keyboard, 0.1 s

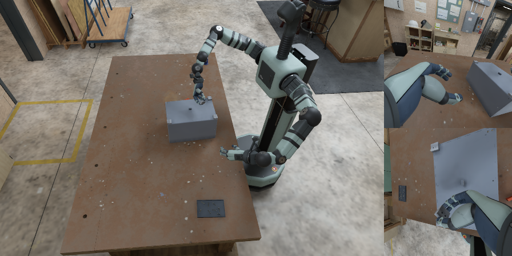R 64 978 1088, 49 29 -82, -49 87 2, 22, tips 13 21 105, 20 55 105, 5 55 105, -8 36 49. L 182 969 731, -24 50 83, 96 -2 29, 46, tips 13 -9 105, 20 -68 105, 5 -68 105, -9 -34 55. Base. Camera 1251, 0 75 67, 100 0 0

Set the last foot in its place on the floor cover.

R> a3 w2 i1 q1 j1 x15
